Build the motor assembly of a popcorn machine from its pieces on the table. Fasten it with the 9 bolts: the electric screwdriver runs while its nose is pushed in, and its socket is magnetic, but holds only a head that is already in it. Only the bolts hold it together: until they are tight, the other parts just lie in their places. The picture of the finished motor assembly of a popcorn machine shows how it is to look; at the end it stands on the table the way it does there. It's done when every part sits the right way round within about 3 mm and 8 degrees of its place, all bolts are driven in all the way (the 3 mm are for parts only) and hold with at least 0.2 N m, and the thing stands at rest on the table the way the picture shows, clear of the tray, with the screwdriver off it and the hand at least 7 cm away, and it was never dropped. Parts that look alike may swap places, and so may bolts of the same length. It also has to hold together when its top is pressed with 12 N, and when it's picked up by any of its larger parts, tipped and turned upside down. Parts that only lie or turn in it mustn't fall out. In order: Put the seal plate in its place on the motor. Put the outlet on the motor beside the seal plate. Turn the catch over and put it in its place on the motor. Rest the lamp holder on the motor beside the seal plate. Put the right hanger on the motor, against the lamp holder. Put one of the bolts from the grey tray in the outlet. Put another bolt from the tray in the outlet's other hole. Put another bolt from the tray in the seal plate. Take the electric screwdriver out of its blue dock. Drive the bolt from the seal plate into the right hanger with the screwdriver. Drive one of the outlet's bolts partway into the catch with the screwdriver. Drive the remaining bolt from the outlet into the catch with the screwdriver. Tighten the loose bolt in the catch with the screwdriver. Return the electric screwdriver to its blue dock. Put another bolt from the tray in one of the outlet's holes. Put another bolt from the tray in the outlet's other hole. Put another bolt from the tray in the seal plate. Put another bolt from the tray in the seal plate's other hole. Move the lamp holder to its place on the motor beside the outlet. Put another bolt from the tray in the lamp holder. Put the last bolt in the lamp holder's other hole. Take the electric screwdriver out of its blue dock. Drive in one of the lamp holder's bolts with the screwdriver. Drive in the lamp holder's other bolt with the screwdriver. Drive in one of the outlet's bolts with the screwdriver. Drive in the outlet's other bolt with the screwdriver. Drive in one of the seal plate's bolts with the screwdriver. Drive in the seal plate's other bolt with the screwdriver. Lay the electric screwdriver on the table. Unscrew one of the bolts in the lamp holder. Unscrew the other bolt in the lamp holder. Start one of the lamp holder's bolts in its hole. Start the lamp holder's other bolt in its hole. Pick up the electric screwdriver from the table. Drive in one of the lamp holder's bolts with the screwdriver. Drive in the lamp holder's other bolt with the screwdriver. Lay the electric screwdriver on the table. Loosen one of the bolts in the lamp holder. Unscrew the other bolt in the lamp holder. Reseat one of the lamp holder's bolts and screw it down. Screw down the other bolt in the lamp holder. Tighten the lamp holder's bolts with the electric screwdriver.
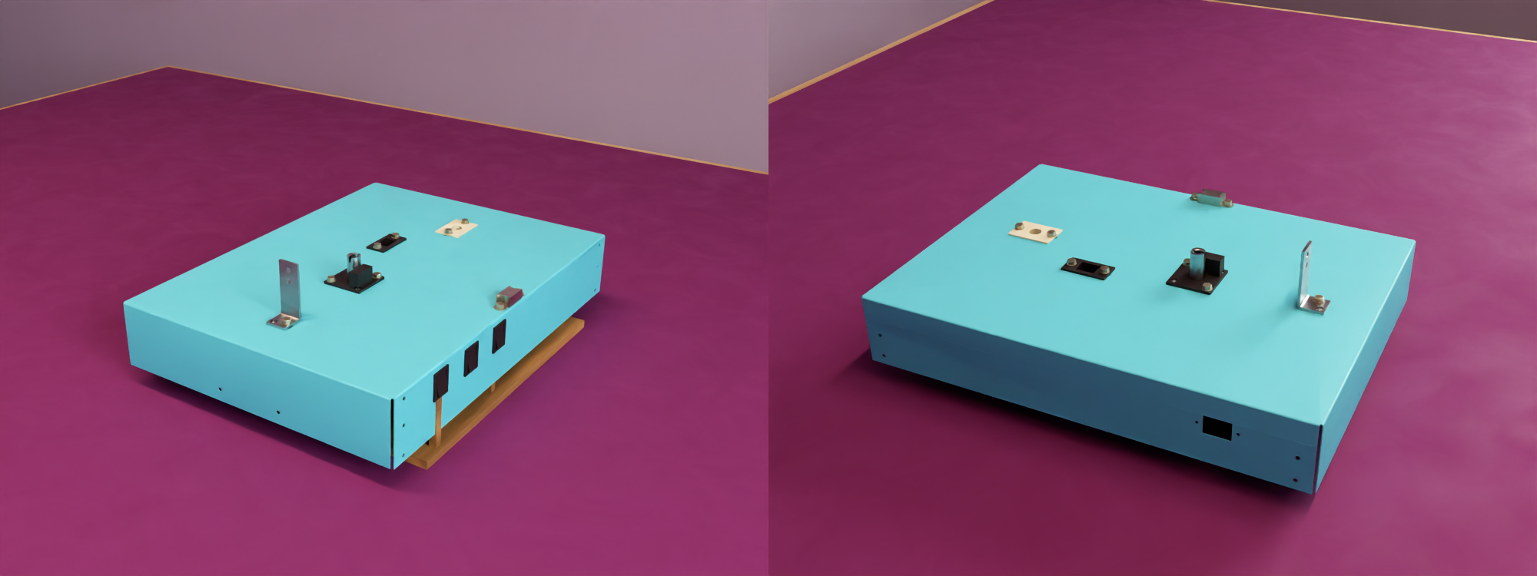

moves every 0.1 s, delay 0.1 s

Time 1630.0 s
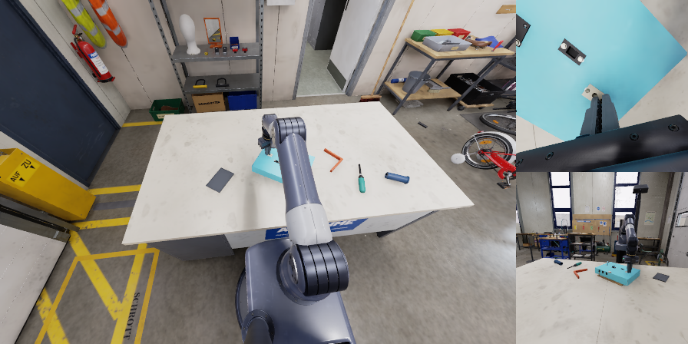C554 R509695427500600499413499450005e519593355 E494554

hold
hold
hold
hold
hold
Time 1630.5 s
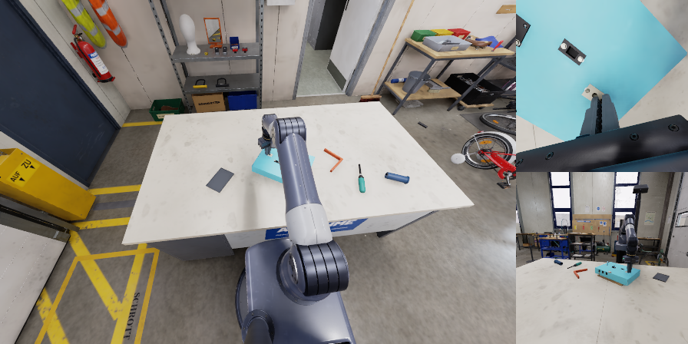C554 R509695427500600499413499450005e519593355 E494554

hold
hold
hold
hold
R501500499500497500500
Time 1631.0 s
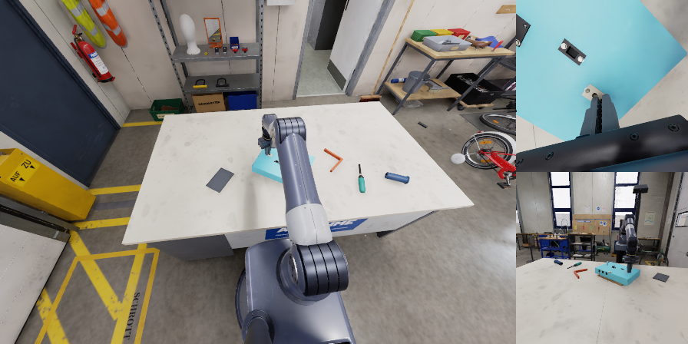C554 R509695427500600499413499450005e519593355 E494554

R500500499500493500500
R501500499500491500500
R501501499500491500500
R501501499500494500500
hold
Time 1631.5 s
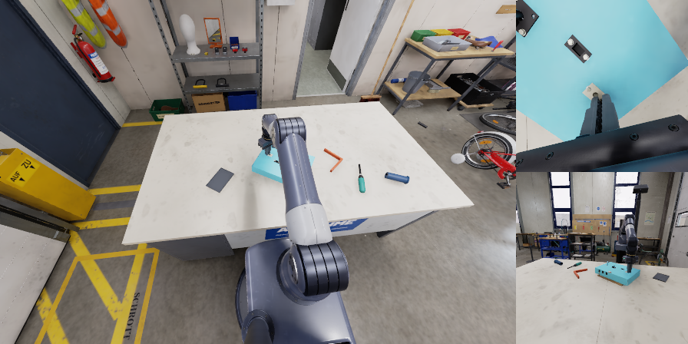C554 R509695427500600499420499440005e519593355 E494554

hold
hold
hold
hold
hold
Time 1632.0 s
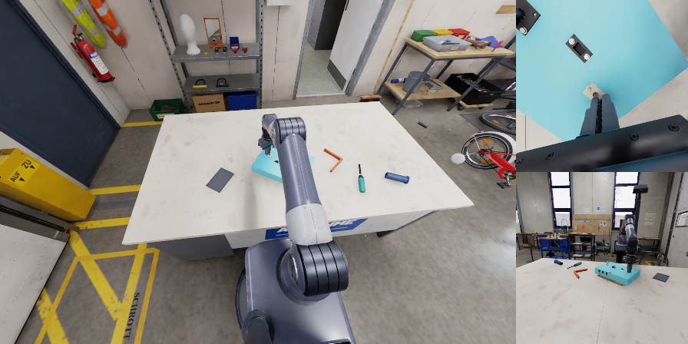C554 R509695427500600499420499439005e519593355 E494554

hold
hold
hold
hold
R501501499500498500500
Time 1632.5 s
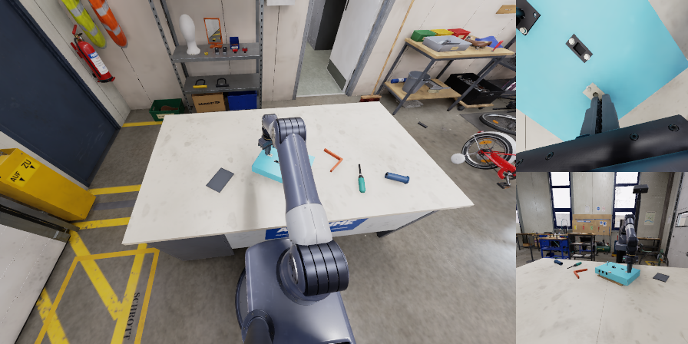C554 R509695427500600499420499439005e519593355 E494554

R501500499500494500500
R501500499500491500500
R501500498500490500500
R501500499500491500500
R501500499500491500500
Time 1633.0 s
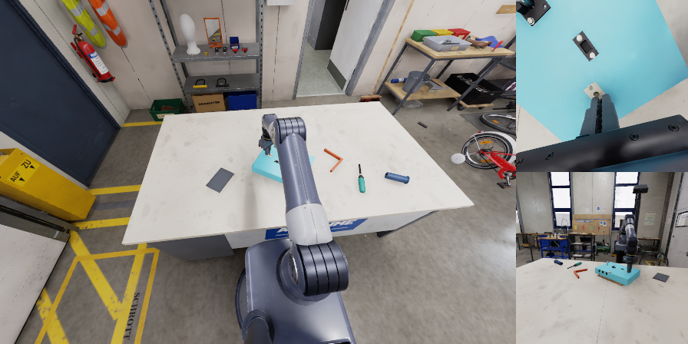C554 R509695427500600499430499428005e519593355 E494554

R501500499501493500500
R501500499501496500500
hold
R501500499500500500500
hold
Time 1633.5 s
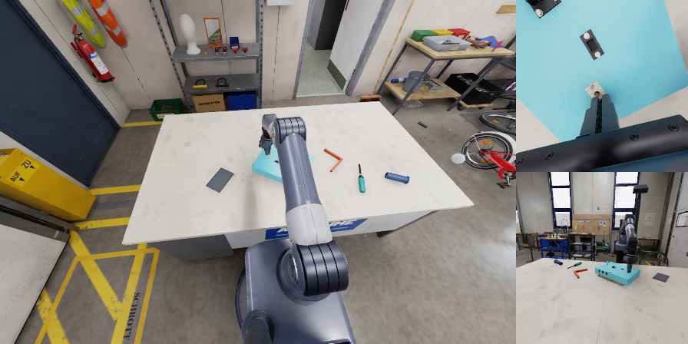C554 R509695427500600499435499424005e519592355 E494554

hold
hold
hold
hold
hold
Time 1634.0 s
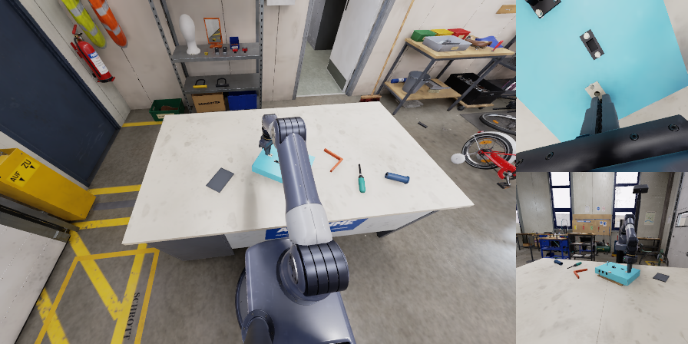C554 R509695427500600499435499424005e519592355 E494554

hold
hold
hold
hold
hold
